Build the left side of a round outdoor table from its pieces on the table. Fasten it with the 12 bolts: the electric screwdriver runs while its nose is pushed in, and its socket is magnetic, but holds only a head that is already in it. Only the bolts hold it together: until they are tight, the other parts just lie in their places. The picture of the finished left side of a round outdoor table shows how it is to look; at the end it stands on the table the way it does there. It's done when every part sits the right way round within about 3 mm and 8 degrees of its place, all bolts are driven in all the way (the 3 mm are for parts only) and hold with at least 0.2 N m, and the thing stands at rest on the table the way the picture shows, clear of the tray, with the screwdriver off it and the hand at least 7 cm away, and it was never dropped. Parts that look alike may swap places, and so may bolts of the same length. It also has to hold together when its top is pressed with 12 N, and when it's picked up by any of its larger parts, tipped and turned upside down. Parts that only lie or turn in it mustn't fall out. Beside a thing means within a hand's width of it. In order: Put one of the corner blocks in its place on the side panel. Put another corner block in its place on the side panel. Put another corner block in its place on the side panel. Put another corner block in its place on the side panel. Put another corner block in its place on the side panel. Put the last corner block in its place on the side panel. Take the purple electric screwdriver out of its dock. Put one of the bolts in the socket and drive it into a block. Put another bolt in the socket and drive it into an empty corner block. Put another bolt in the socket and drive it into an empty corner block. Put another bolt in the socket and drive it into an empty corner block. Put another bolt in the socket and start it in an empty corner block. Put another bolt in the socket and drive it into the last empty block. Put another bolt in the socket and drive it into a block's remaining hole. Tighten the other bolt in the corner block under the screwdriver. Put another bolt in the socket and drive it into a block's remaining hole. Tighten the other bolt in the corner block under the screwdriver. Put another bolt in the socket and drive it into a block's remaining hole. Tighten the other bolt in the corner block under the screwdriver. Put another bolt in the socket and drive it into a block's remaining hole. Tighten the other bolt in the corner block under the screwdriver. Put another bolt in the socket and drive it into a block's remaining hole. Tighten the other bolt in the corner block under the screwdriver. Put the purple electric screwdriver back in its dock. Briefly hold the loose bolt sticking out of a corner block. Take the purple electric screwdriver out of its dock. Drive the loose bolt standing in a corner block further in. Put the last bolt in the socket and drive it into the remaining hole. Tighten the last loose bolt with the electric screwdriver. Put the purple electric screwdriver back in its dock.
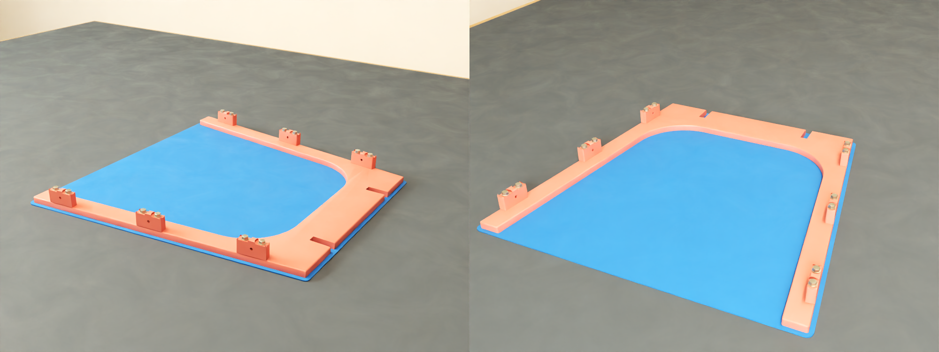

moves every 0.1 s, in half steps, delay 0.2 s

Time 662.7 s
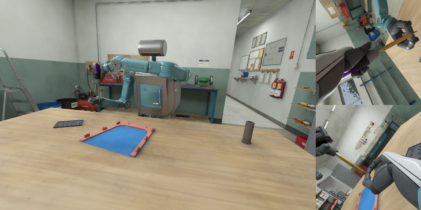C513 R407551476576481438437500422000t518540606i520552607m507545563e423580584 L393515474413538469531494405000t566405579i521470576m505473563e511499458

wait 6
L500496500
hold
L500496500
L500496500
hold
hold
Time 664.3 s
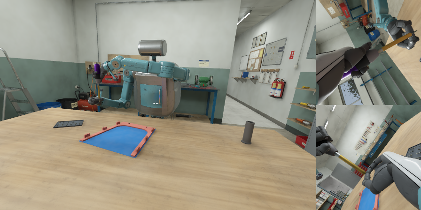C513 R407551476577481438437500422000t519540606i519552607m507545563e423580584 L393515473413538469531494405000t566405579i521469576m505473563e511499458

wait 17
Rt499505497
hold
hold
Ri501495497
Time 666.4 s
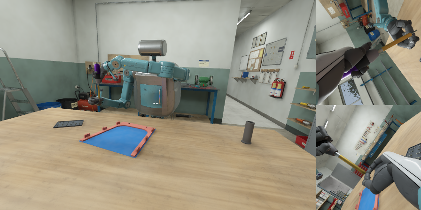C513 R407551476577481438437500422000t519540606i519552608m507545563e423580584 L393515473413538469531494405000t566405579i521469576m505473563e511499458

hold
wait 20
Rt500503498i501497498
Rt500501500i500499500
R500502500t500499500i500501500
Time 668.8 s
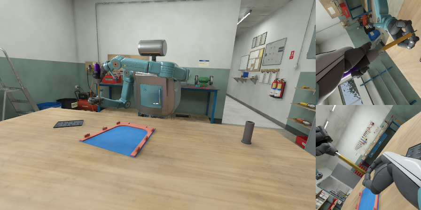C513 R407551476577481438437500422000t518540606i519552608m507545563e423580584 L393515473413538469531494405000t566405579i521469576m505473563e511499458

Rt500498500i500502500
Rt500497500i500503500
Rt500497500i499503500
Rt500493501i499507500m500499503
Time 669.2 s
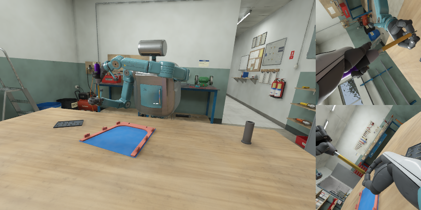C513 R407552476577481438437500422000t518538606i519554608m507545563e423580584 L393514473413538469531494405000t566405579i521469576m505473563e511499458

Rt500495500m500498507
Rm500498507
Rm500499507
Ri500501500m500500505
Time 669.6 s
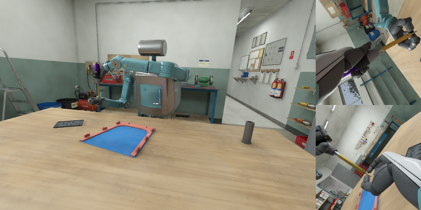C513 R407551476577481438437500422005t518533606i518561608m507543568e423580584 L392514474413538469531494405000t566405579i521469576m505473563e511499458

L501496502
Rm500500502 L503492501
L502484499
R499502503 L503480492500498500500
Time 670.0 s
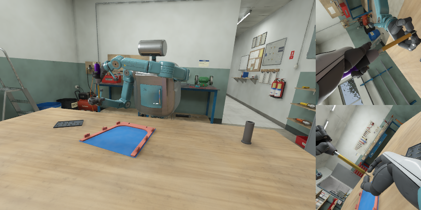C513 R407551476577481438437500422005t518532606i518562608m507543573e423580584 L393514474413538469531494405000t566405579i521469576m505473563e511499458

R492504508 L505482482500492500500
R483506512 L510492467502486499500
R471510519503500501500 L513504450502480499500
R462514523506502504500t499504500i500496500 L514516437500472500500
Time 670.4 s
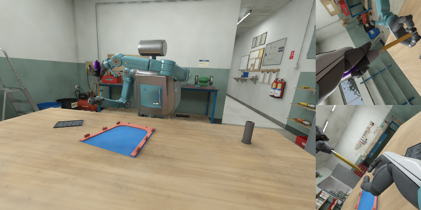C513 R405552477576481438437500422005t518532606i518562608m507543574e422580585 L394511469415538464537495407000t566405579i521469576m505473563e513496458

R459516520511504510500t500502499i500498499 L516530427500468500500e521448502
R463518514515504513500t500504499i500497499m500501498 L516536427500468500500
R472516506517504514500t501505498i501496498m500500497 L513534435502472499500
R479514498517506514500i501496498m500500497 L510532448501476497500e470404555
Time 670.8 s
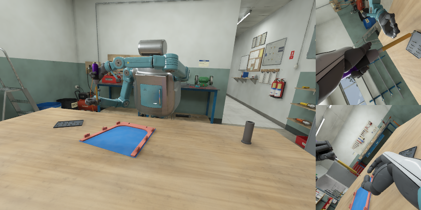C513 R397556481576490436436502424001t518535606i518559607m507543573e417577588 L397517454424537446556495417000t566405579i521469576m505473563e517486458

R481510496517506514500t500503499m500500497e466488513 L509528446501476497500
R477512497522506519500t500502499i500498499m500500497 L514526433500470500500e458452554
R473518488528508523500i500498500m500500497 L515546419502466499500e459488536
R472512486528510525500t500502500i500498500m500500497 L513534411498464501500e466502522
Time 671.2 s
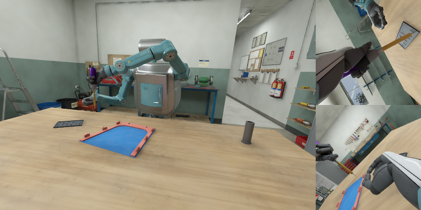C513 R392560481573509433432505427000t518540604i519555605m507543569e409575591 L400524441435538434570496429000t566405579i521469576m505473562e510472468

R476512491528510523500i500498500m500500497 L516532423498466501500e470520511
R475518489528510523500t499497503i499503503m500500503e464488488 L514538433500470500500e472526506
R473520484528508525500t499496502 L509538441501474497500e478526501
R475512489528508525500 L509516461500482500500
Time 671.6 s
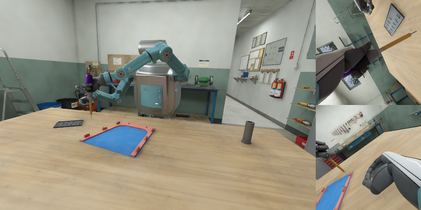C513 R386565478565535432426508433000t518540605i519554606m507543567e400571591 L404533423453537420586496448000t566405579i521469576m505472562e504475471

R479518492530510524500i500501500m499500502 L509516481502490499500
R476518486528510525500m499500502 L501510488
R474516485528508525500m500500502 L498504496502498499500
R475514487528508525500m500500502 L501498502
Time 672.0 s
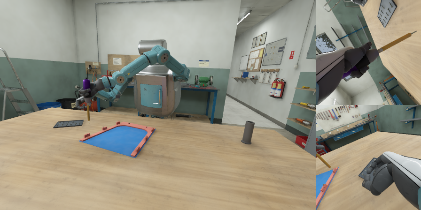C513 R380569475552560439420507440000t518537606i519557608m506543571e394567585 L405535416461536416590496456000t566405579i521469576m505472562e502478471

R475514487528510523500m500500502
R475512487528510523500m500500502
R475512487528508525500
R476514486528508525500
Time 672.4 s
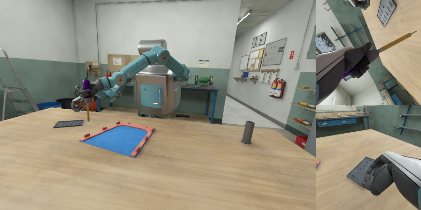C513 R374573473536579450416505447000t517537606i519557608m506543573e388564577 L405535416461536415590496457000t566405579i521469576m505472562e502478471

R478518486528508523500
R481520487527508521500
R484518489521506517500
R490514491515504513500
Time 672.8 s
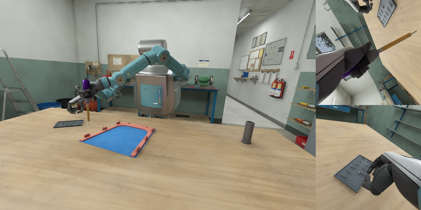C513 R368577471519592467412501453000t517537606i519557608m506543574e386561567 L405535416461536415590496457000t566405579i521469576m505472562e502478471

R493510494510504509500
hold
hold
hold
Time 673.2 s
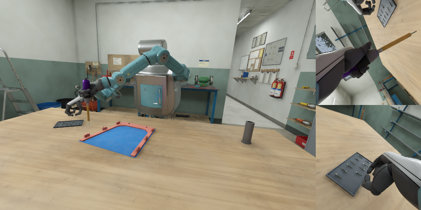C513 R366580470512596474411499455000t517537606i519557608m506543574e385560563 L405535416461536415590496457000t566405579i521469576m505472562e502478471

R500500500
hold
hold
hold
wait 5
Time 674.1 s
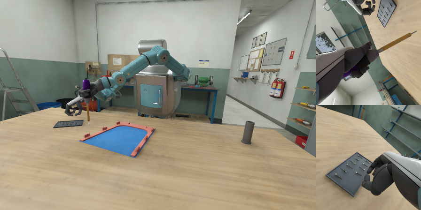C513 R366580470512596474411499455000t517537606i519557608m506543574e386560563 L405535416461536415590496457000t566405579i521469576m505472562e502478471

hold
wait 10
L499500498
L501500493e508510488
L502502486
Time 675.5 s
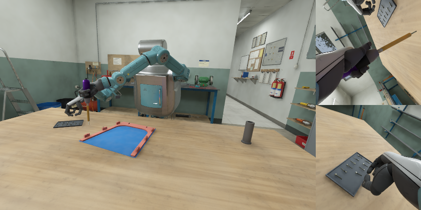C513 R366580470512596474411499455000t517537606i519557608m506543574e386560563 L405535416461536415590496457000t566405579i521469576m505472562e502478471

R500500500 L504504474
L507504466e516532473
L508510459
L510510454
